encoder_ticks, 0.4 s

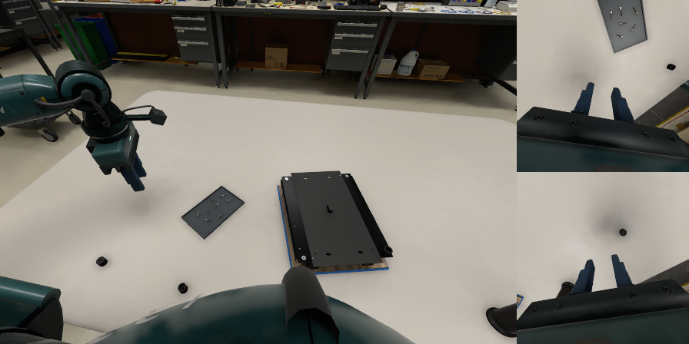R joints 80 94 -83 78 -88 87 8, 331 -638 879, -1 1 -100, -40 -92 0, 32. L joints 105 75 -104 118 -86 89 -22, 382 332 910, 0 0 -100, -90 -43 0, 33. Torso joints 325. Base. Head 10 45. Camera 109 14 1255, 70 12 -71, 17 -98 0
2956,3116,1103,2941,1043,3040,2139,32,3246,2897,866,3394,1070,3058,1801,33,325,0,0,2048,2162,2560

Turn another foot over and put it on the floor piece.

2887,3047,1058,2735,1092,2938,2060,32,3246,2897,866,3394,1070,3058,1801,33,325,0,0,2048,2161,2559
